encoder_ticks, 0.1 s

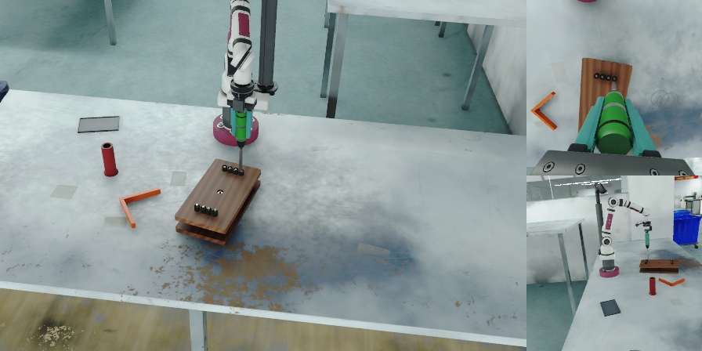R joints -11 10 107 -20 74 0, 338 63 234, 0 0 -100, 17 99 0, 33. Camera 1758 244 1191, -79 -6 -62, -11 99 4
1927,2163,3268,1815,2889,2048,33

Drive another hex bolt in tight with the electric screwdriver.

1946,2227,3167,1798,2940,2011,0
